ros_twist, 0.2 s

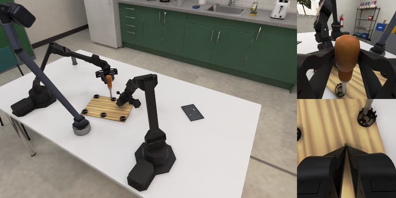R 284 -57 782, -7 53 -85, 99 14 0, 2. L 310 26 932, -63 -77 -12, -78 63 0, 37. Camera -491 -757 1633, 68 40 -62, 52 -86 0

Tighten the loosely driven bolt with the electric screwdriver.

right_twist: {linear: {x: 0.000, y: 0.000, z: 0.000}, angular: {x: 0.00, y: 0.00, z: 0.00}}
right_gripper: {position: 0.000}
left_twist: {linear: {x: 0.000, y: 0.000, z: -0.003}, angular: {x: 0.00, y: 0.00, z: 0.00}}
left_gripper: {position: 0.032}
